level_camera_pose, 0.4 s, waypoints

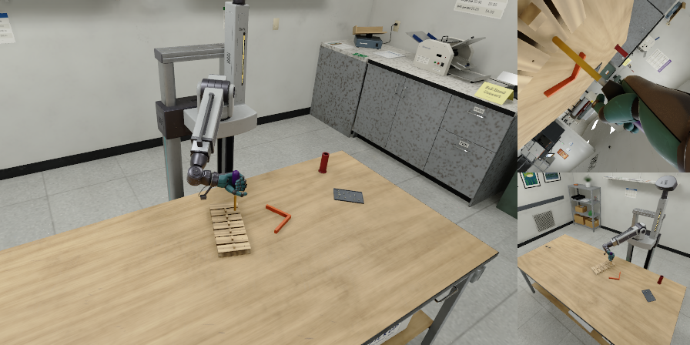R 8 895 1208, 82 11 -56, 54 18 82, 0, tips 36 64 102, 19 31 74, 5 29 74, -8 26 68, -20 27 68. Base. Camera 1815, 4 55 84, 100 -6 0
R502724552582511444554518582000t500500500i500500500m500500500r500500500l500500500 B500500500

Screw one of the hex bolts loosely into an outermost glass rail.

R502723552582510444554518582000t499501499i501499495r499501494l502500484
